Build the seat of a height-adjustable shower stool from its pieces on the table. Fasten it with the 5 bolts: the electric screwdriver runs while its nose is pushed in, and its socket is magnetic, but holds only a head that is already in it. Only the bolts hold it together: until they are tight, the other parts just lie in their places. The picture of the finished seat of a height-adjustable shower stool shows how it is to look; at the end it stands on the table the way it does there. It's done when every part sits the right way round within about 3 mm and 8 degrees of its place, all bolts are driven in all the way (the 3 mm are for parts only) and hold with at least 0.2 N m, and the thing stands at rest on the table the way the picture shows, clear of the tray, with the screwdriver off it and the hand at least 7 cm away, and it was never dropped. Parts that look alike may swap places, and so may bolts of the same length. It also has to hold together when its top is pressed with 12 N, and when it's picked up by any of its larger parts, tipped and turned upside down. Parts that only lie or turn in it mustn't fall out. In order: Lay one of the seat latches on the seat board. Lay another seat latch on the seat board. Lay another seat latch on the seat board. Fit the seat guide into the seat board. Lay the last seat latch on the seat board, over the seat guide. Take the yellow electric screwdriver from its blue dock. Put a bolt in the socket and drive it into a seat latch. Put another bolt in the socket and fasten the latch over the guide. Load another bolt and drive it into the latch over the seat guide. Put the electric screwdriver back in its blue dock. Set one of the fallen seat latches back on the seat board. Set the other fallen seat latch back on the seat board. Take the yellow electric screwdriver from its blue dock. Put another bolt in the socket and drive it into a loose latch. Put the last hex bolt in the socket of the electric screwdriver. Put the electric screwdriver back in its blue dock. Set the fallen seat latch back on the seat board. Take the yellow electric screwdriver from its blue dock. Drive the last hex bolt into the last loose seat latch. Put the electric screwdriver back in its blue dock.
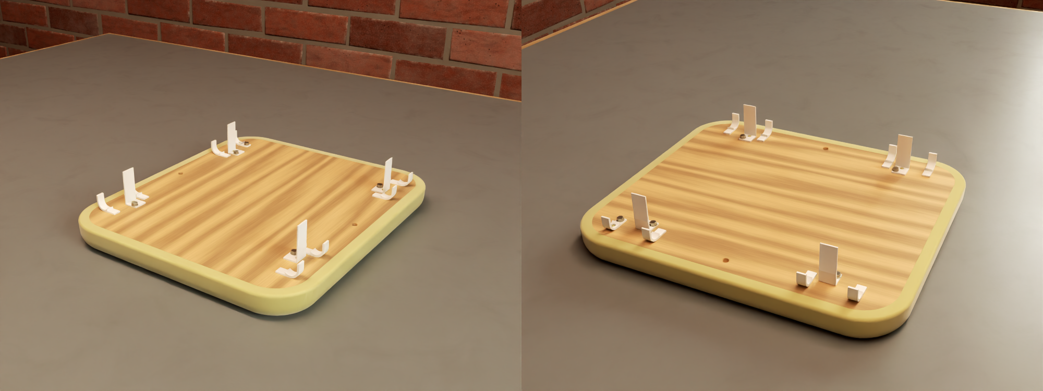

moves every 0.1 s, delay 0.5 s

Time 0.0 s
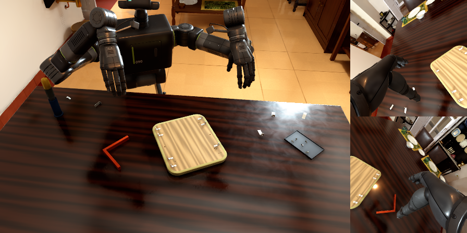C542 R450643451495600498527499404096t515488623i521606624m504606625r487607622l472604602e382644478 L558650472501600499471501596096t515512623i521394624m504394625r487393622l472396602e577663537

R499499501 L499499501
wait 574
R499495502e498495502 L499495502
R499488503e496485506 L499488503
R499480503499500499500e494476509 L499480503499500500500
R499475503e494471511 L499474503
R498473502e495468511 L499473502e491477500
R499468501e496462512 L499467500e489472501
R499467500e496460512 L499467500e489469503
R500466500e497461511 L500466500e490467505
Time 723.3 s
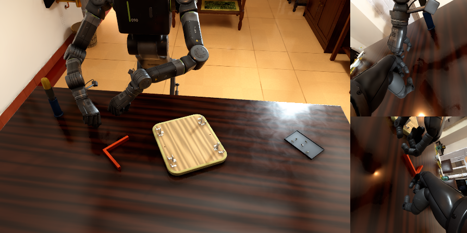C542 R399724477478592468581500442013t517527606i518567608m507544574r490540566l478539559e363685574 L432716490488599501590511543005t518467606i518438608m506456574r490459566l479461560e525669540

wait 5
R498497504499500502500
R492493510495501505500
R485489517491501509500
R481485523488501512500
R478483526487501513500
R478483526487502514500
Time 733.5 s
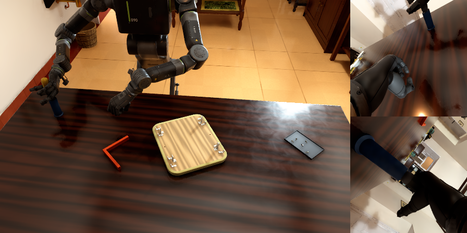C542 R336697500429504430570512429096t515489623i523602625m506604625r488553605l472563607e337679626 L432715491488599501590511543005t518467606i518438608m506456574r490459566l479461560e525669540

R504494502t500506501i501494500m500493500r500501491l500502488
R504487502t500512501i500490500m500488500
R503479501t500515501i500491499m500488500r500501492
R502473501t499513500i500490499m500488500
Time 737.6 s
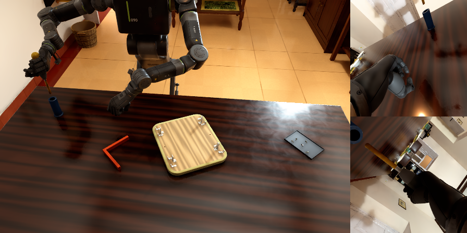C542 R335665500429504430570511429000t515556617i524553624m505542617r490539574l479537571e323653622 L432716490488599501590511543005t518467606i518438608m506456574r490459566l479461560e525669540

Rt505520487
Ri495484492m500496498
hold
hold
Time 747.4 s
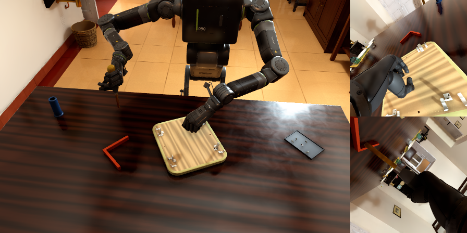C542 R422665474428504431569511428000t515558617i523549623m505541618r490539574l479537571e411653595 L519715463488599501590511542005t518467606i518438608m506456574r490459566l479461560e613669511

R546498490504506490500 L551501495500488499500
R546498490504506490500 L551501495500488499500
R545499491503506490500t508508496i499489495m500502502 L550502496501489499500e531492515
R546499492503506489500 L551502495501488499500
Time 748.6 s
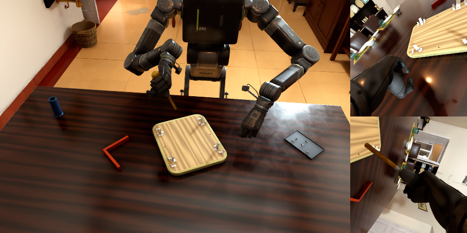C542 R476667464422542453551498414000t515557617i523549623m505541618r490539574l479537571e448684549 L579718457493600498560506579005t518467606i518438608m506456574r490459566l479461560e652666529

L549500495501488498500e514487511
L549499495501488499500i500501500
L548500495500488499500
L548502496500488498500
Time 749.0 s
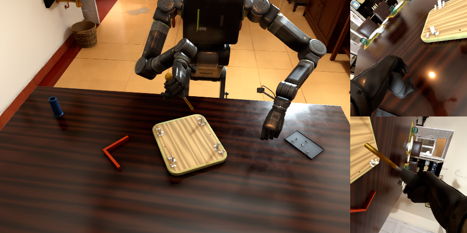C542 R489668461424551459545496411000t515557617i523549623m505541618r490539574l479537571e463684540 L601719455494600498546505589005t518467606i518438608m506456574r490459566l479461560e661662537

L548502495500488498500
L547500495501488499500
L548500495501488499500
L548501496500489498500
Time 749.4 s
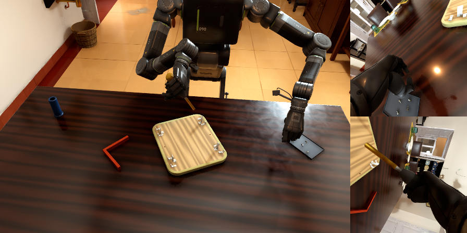C542 R489668461424551460545496411000t515557617i523549623m505541618r490539574l479537570e464684539 L622719452496600498530503595005t518467606i518439608m506456574r490459566l479461560e667657542

L548500496500489498500
L546499496500489499500
L537500497500491499500
L526500499500493499500
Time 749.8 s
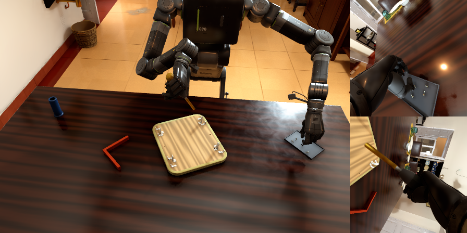C542 R489668461424551460545496411000t515557617i523549623m505541618r490539574l479537570e464684539 L642720450498600499513502599004t518467606i518439608m506456574r490459566l479461560e670654546

L514500500500496499500
Rt507507496
hold
hold
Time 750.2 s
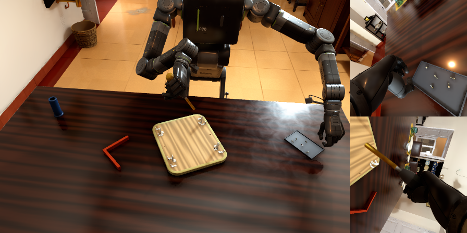C542 R489668461424551460545496411000t515557617i523549623m505541618r490539574l479537570e464684539 L663721448499600499497501600004t518467606i518439608m506456574r490459566l479461560e671653547

L499498501
hold
hold
hold
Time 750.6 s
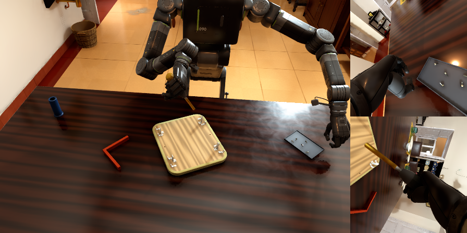C542 R489668461424551460545496411000t515557617i523549623m505541618r490539574l479537570e464684539 L668722448500600499492501600004t518467606i518439608m506456574r490459566l479461560e671653547

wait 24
Ri497489495
hold
hold
hold
hold
hold
hold
hold
hold
hold
Lt500499500
L498499502500496500500
L495499504499491501500
L493500506498487502500
L491500507498484502500i500501500e502498504
L490501507498482502500t500499499i500502499l500500499
L491501506497482502500t500496498i500504498m500500497r500500498l500500498
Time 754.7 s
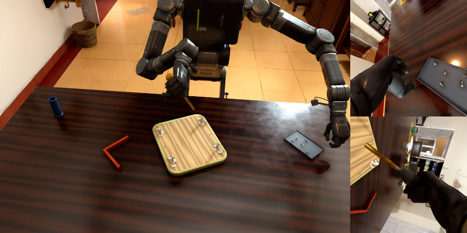C542 R489668461424551460545496411000t515557617i522549623m505541618r490539574l479537570e464684539 L668722448501600499492501600004t518467606i518439608m506456574r490459566l479461560e671653547

L490502507497482503500t500500501i500500501m500501500r500500501l500501500
L490501506498482503500i500499501m500500501
L490501506498482502500l500500501
L489502507498482502500
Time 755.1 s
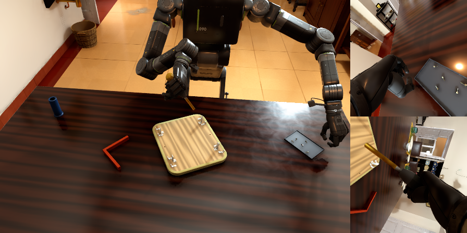C542 R489668461424551460545496411000t515557617i522549623m505541618r490539574l479537570e464684539 L665722449499600497475502597004t518467606i518439608m506456574r490459566l479461560e672653548

L490501507498482502500
Rt507507497 L490500507498482502500
L490500507497482502500
L490501506497482502500
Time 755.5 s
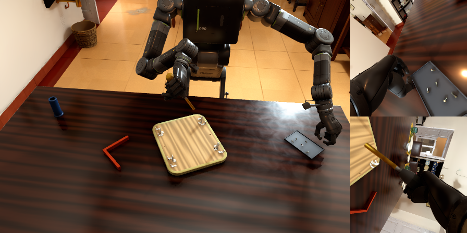C542 R489668461424551460545496411000t515557617i522549623m505541618r490539574l479537570e464684539 L661723452496600493451504587001t518465606i518440608m506457574r490460566l479461559e671655549

L490502506498482503500
L489502507498483502500t500499499i500501500e493508493
L489501507498483502500
L490501506498482502500
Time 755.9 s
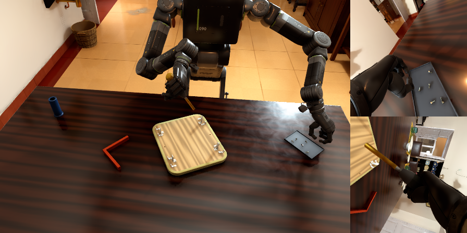C542 R489668461424551460545496411000t515557617i522549623m505541618r490539574l479537570e464684539 L657725454496599488429505570003t518466607i518440608m506456574r490459566l479461560e669659549

L490501506498482503500
L490501507498482502500
L489501507498482502500i500502499r500500499
L489502507498482502500t500497498i501504498m500500498r500500498l500500498
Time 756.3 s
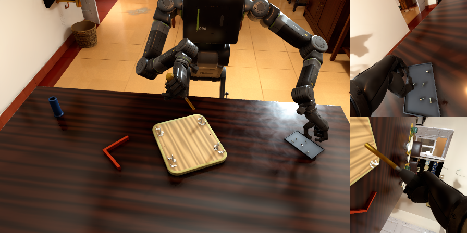C542 R489668461424551460545496411000t514557617i522549623m505541618r490539574l479537570e464684539 L653726456496599483413504550002t518466607i518440608m506456574r490459566l479461560e666663547

L490503507498483502500t500493497i501507497m500500497r500500497l500500497
L491502506498483502500t500500501i500499501m500500501r500500501l500500501
L492500505498486502500m500500502l500500502
L493499503499490501500i499496502
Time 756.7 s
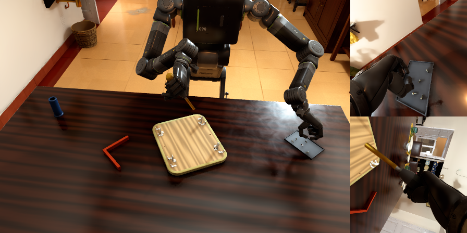C542 R489668461424551460545496411000t514557617i522549623m505541618r490539574l479537570e464684539 L649727458497598479403502525001t518465606i518441608m506456574r490459566l479461560e662667544

L496499502500495501500
L498499501
hold
hold
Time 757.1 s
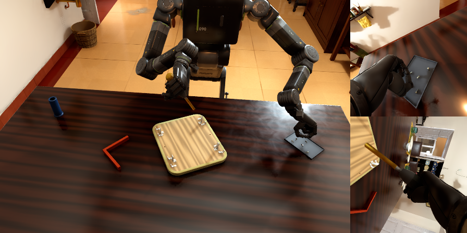C542 R489668461424551460545496411000t514557617i522549623m505541618r490539574l479537570e464684539 L645728461500597476400499500000t518461604i519445606m506456572r490459564l479461558e657672541

hold
hold
hold
hold
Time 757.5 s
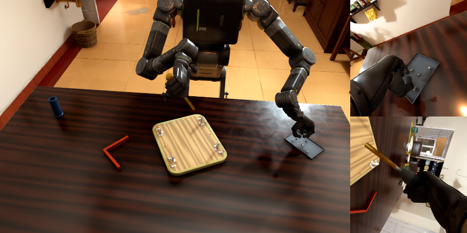C542 R489668461424551460545496411000t514557617i522549623m505541618r490539574l479537570e464684539 L643728461500597475401498490000t518464606i518441608m506456574r490459566l479461560e655674540

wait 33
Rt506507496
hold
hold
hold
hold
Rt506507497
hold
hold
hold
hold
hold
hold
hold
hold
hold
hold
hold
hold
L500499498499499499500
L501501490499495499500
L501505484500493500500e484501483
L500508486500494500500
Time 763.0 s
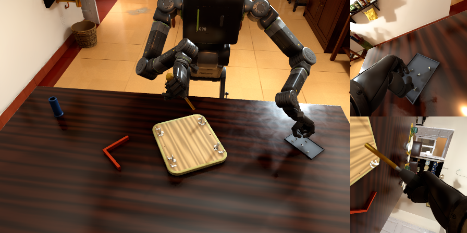C542 R489668461424551460545496411000t514557617i522549623m505541618r490539574l479537570e464684539 L643728461500597475401498490001t518464606i518441608m506456574r490459566l479461560e655674540

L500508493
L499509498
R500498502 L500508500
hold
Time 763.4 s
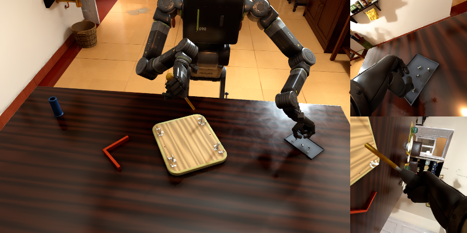C542 R489668461424551460545496411000t514557617i522549623m505541618r490539574l479537570e464684539 L644729459502597474401498487001t518464606i518441608m506456574r490459566l479461560e653675538

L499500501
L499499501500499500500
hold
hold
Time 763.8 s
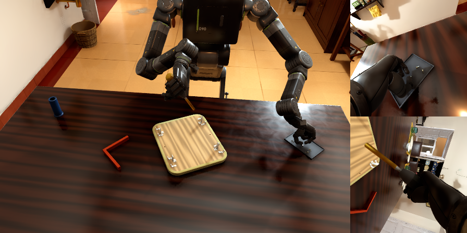C542 R489668461424551460545496411000t514557617i522549623m505541618r490539574l479537570e464684539 L644733455503597475402498482001t518464606i518441608m506456574r490459566l479461560e648675534

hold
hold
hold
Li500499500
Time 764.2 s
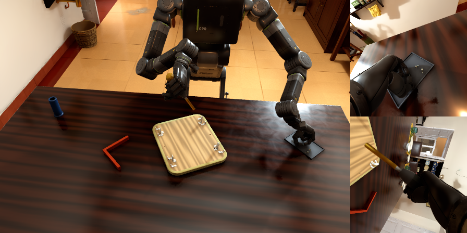C542 R489668461424551460545496411000t514557617i522549623m505541618r490539574l479537570e464684539 L644734455503597475402498482000t518464606i518442608m506456574r490459566l479461560e648676534

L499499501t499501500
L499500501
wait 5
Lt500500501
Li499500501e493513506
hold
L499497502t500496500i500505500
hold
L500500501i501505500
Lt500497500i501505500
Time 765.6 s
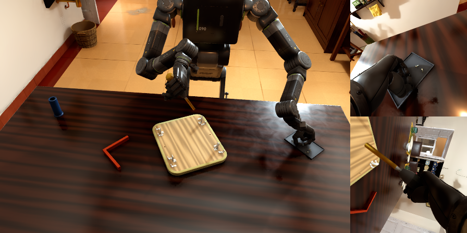C542 R489668461424551460545496411000t514557617i522549623m505541618r490539574l479537570e464684539 L644735455503597475402498481001t517465606i518441608m506456574r490459566l479461560e648676534

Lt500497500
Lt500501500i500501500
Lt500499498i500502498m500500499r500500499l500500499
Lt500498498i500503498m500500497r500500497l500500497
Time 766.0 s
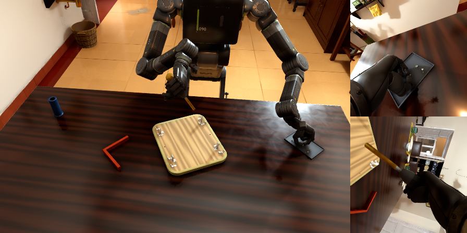C542 R489668461424551460545496411000t514557617i522549623m505541618r490539574l479537570e464684539 L644734455503597475402498481000t517461607i519445608m506456574r490459566l479461560e646679536

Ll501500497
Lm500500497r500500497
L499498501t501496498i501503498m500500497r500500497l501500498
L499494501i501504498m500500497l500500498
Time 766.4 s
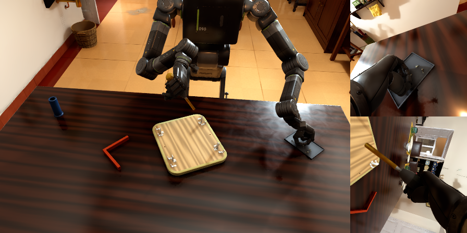C542 R489668461424551460545496411000t514557617i522549623m505541618r490539574l479537570e464684539 L644734455503597475402498481000t518461607i519448608m506456574r490459566l479461560e646679536

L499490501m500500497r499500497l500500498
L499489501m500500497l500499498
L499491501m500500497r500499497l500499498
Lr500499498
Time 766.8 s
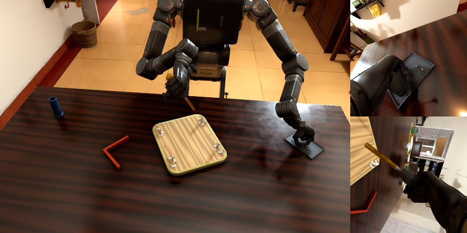C542 R489668461424551460545496411000t514557617i522549623m505541618r490539574l479537570e464684539 L644735455503597475402498481000t517461606i519448608m507456571r491459563l479461557e646679536

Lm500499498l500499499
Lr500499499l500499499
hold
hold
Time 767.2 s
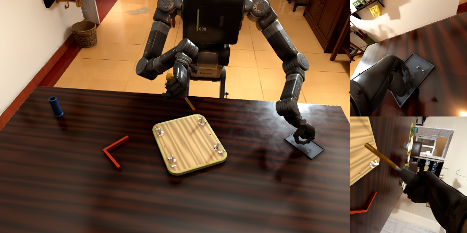C542 R489668461424551460545496411000t514557617i522549623m505541618r490539574l479537570e464684539 L644732455503597475402498481000t518461606i519448608m507456567r490459560l479460554e647679536

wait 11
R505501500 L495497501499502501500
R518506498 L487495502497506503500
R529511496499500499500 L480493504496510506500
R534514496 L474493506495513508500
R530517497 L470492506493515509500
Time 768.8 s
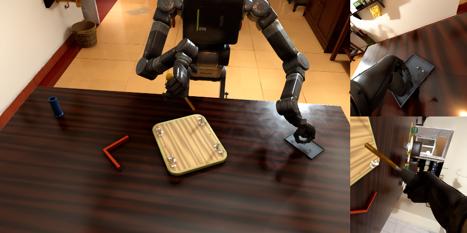C542 R489668461424551460545496411000t514557617i522549623m505541618r490539574l479537570e464684539 L644731455503597475402498481000t518461606i519448608m507455564r490458558l478459552e647679536

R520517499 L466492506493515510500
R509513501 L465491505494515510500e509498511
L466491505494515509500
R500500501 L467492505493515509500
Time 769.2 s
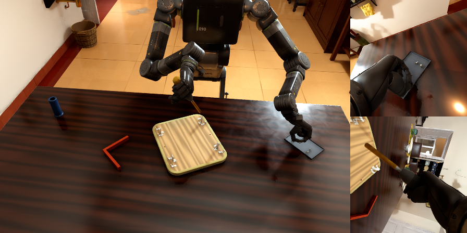C542 R498672459424551459545495411000t514557617i522549623m505541618r490539574l479537570e469685538 L637729456495595471401492492000t518461606i519448608m507455564r490458558l478459552e649679538

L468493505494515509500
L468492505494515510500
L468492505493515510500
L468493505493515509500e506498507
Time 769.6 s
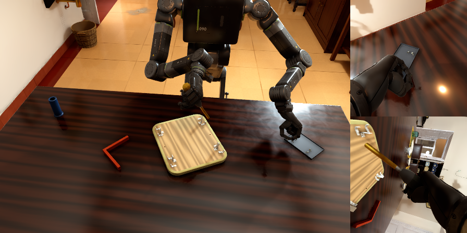C542 R506678459424551459545495411000t514557617i522549623m505541618r490539574l479537570e475688538 L623726458475590465403479515000t518461606i519448608m507455564r490458558l478459552e653679544

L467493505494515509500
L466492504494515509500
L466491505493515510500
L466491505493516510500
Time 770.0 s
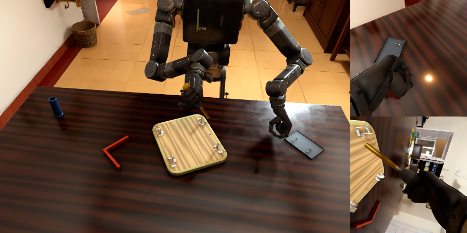C542 R506679459424551459545495411000t514557617i522549623m505541618r490539574l479537570e475688539 L609723460455582465413468538000t518461606i519448608m507455564r490458558l478459552e656679548

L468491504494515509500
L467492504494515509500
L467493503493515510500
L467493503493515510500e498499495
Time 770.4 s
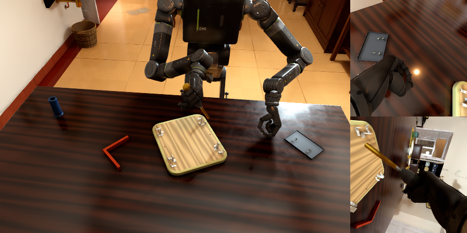C542 R506679459424551459545495411000t514557617i522549623m505541618r490539574l479537570e475688538 L595720461438572470428462558000t518461606i519448608m507455564r490458558l478459552e657679551

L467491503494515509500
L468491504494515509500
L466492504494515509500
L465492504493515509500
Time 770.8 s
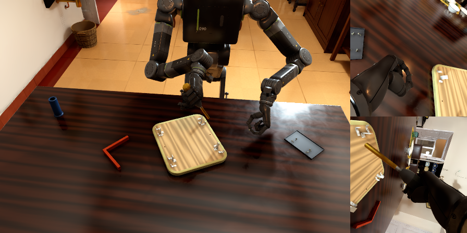C542 R506678459424551459545495411000t514557617i522549623m505541618r490539574l479537570e475688538 L581717463423560479448460576000t518461606i519448608m507455564r490458558l478459552e656681551

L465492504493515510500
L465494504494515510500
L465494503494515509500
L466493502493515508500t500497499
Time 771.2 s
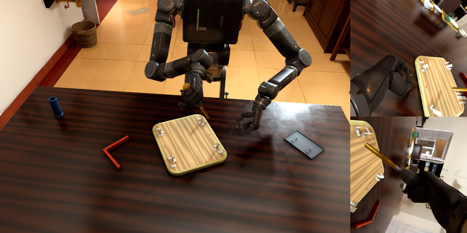C542 R506679459424551459545495411000t514557617i522549623m505541618r490539574l479537570e475688538 L567714465412548493472462588000t518461606i519448608m507455564r490458558l478459552e655680548

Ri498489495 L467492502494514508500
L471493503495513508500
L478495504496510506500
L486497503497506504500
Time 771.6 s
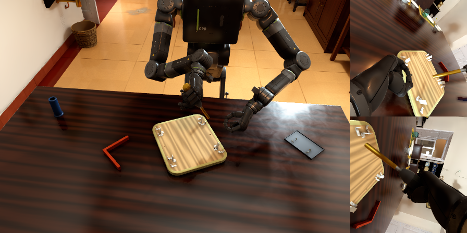C542 R506679459424551459545495411000t514557617i522549623m505541618r490539574l479537570e475688538 L552711466407535509498468595000t518461606i519448608m507455564r490458558l478459552e651680542

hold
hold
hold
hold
